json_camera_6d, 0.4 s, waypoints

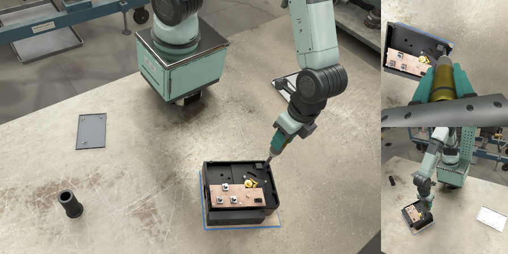R 244 36 761, -9 57 82, 82 -42 39, 34. Camera 829, 8 -60 -80
{"arm": {"position": [0.244, 0.036, 0.761], "rotation": [-0.563, -0.707, 0.428, 0.822, -0.420, 0.386], "gripper": 0.034}}

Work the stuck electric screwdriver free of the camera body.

{"arm": {"position": [0.246, 0.042, 0.767], "rotation": [-0.565, -0.715, 0.411, 0.818, -0.421, 0.393], "gripper": 0.024}}
